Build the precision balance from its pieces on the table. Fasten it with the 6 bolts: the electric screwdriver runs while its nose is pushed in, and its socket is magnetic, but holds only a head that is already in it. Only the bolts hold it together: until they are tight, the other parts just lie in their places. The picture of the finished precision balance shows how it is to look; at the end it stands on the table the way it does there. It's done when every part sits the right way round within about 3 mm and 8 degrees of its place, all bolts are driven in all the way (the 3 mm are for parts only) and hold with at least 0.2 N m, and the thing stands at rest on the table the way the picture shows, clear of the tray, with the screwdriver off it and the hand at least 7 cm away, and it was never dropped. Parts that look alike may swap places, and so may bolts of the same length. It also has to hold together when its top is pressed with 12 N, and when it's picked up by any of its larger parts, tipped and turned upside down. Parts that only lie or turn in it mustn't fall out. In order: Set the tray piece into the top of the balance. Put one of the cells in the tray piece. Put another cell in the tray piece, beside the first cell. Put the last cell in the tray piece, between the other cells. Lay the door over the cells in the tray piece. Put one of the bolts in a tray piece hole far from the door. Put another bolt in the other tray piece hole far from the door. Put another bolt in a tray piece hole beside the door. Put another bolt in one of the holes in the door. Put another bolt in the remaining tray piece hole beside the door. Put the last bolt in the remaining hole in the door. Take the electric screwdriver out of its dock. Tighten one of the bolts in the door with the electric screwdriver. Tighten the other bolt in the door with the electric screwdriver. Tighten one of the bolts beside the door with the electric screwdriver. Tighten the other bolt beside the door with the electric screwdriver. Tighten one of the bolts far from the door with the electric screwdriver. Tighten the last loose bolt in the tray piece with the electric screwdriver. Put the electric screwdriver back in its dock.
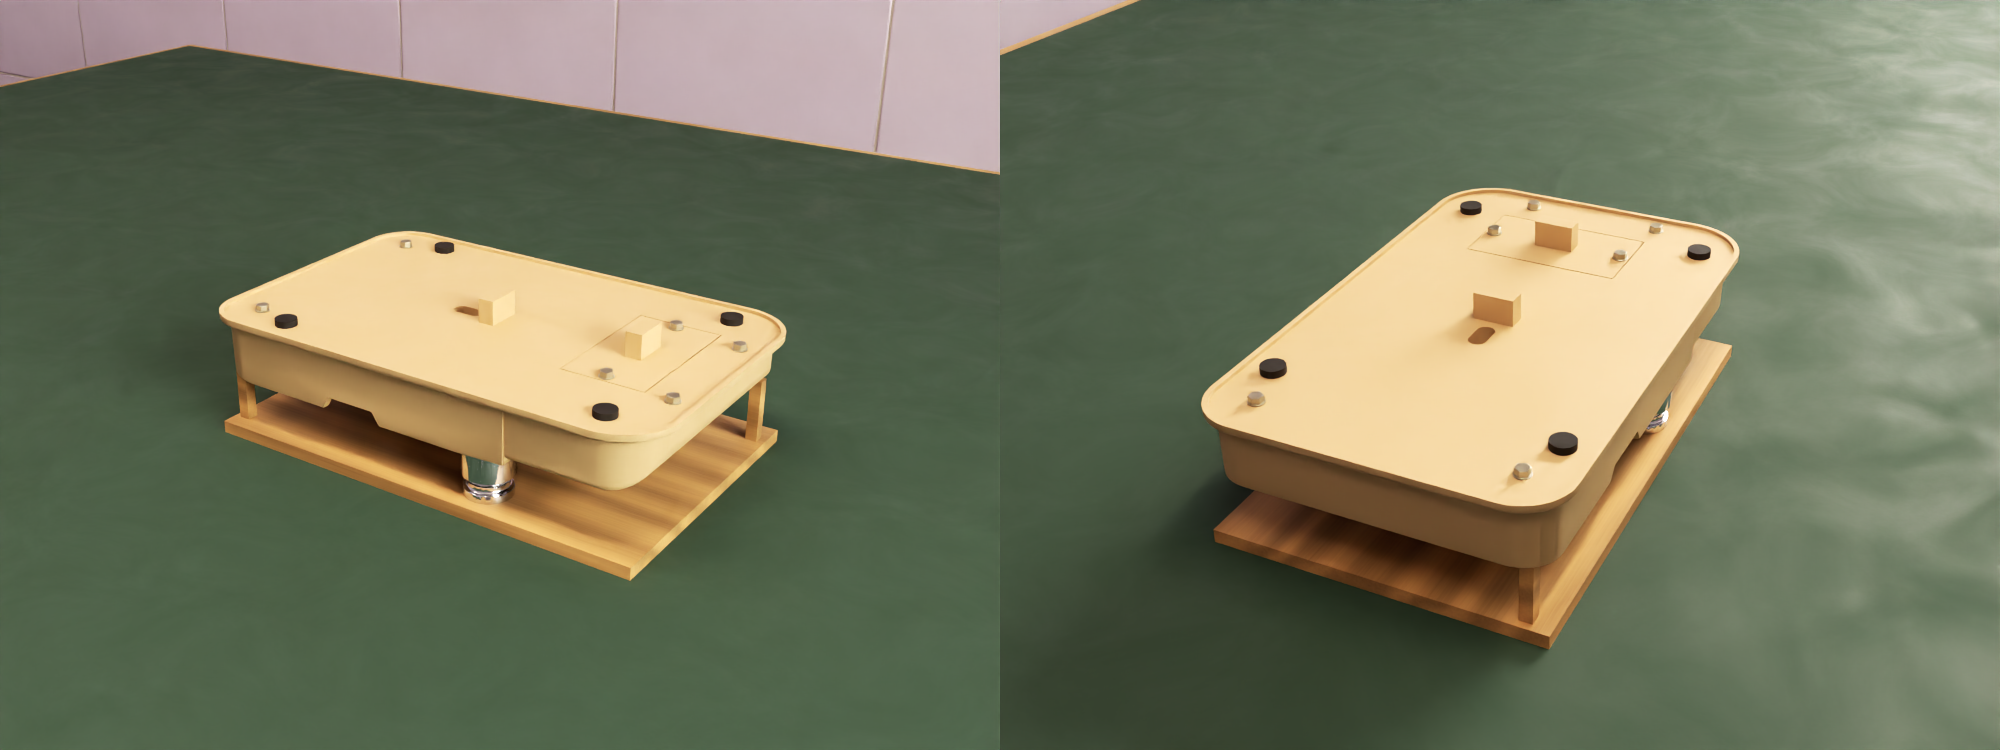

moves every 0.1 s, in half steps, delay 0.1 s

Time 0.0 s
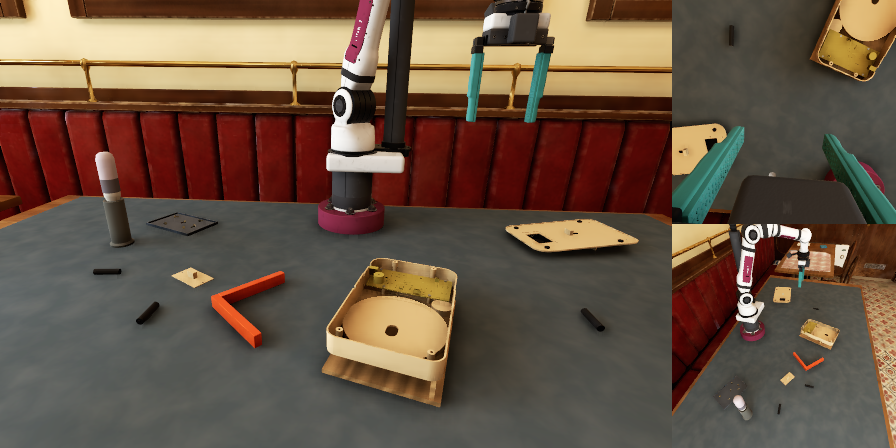C521 R566512401501600500400501506080

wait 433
R504502501
R516506501
R536510501500498500500
R563518502500494500500
R580526507498494498460
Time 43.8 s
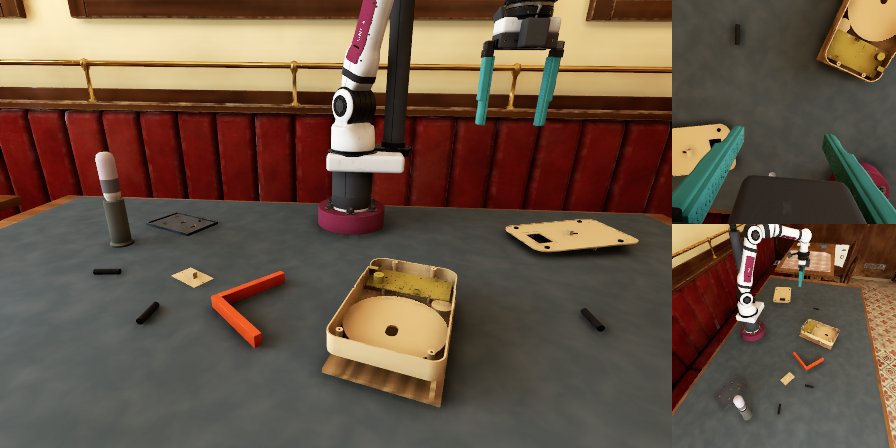C521 R574514402500600501400500504080

R591534516499494496460
R593540524499492496460
R591544534499492496500
R590546542499494496460
R587548547501494496500
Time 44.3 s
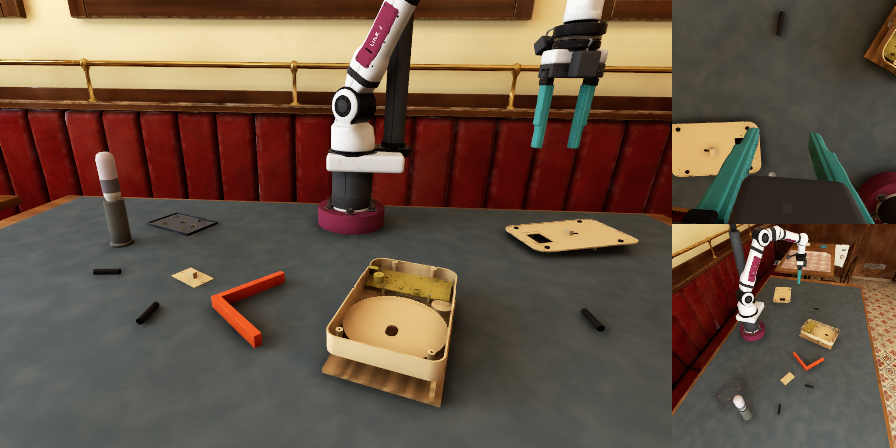C521 R598525409501600500400501498036

R584550551501494494500
R578554552499494494500
R573558555
R566562558501496496500
R562564559503494494500
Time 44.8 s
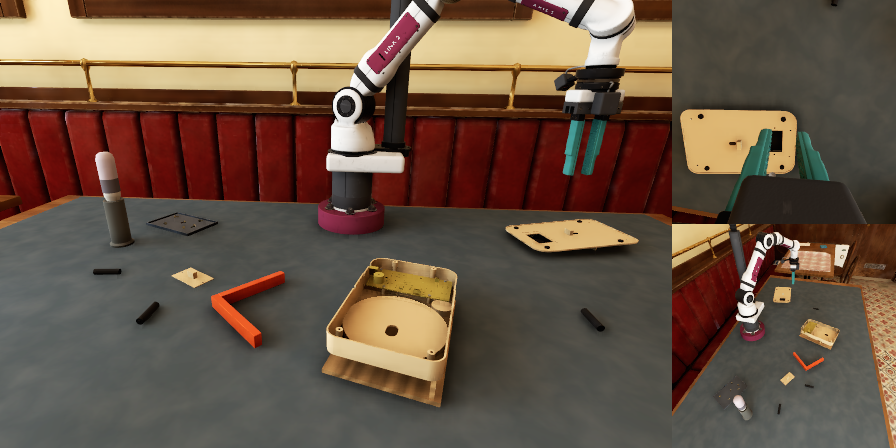C521 R618541423502600500400502494024

R558564560501494494500
R555566564501496494500
R551568565501496496500
R541568561501496496500
R529568552
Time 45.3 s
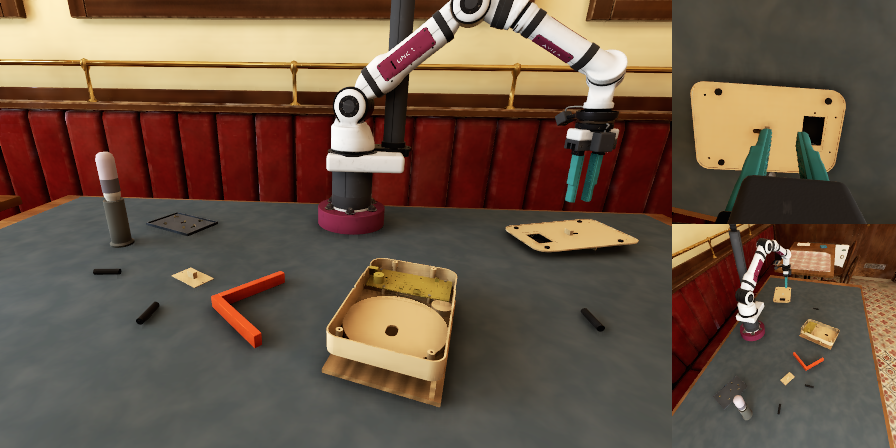C521 R631559440504600500401504489024

R519562540503498496500
R510548524
R504532511
hold
R502504500
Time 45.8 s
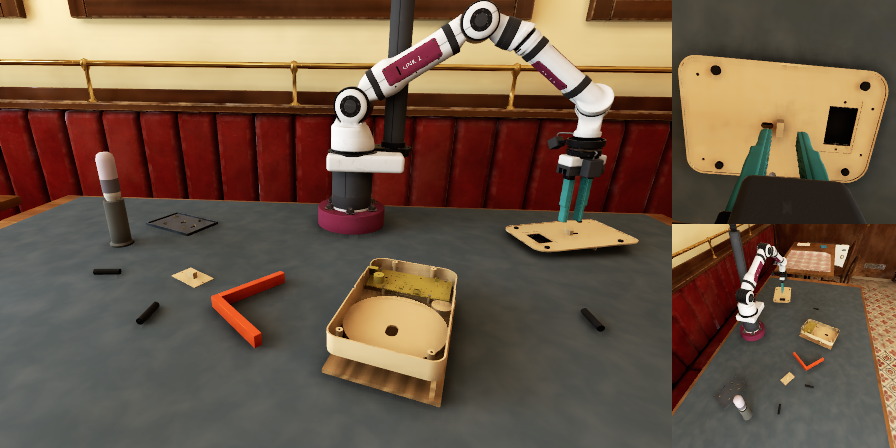C521 R634570446505600501401505489024

hold
hold
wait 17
R500504500
R502514500
R506524501
